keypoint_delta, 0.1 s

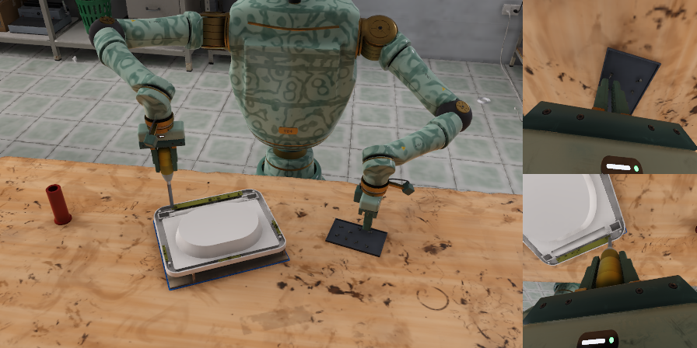R -246 746 1024, 0 100 0, -99 0 -14, 33. L 288 903 974, 0 100 0, -36 1 -93, 8. Base. Camera 937, 0 60 80, 100 0 0

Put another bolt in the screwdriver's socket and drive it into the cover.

R500500500467499496532499506 L500502501498499495502499503 B500500500
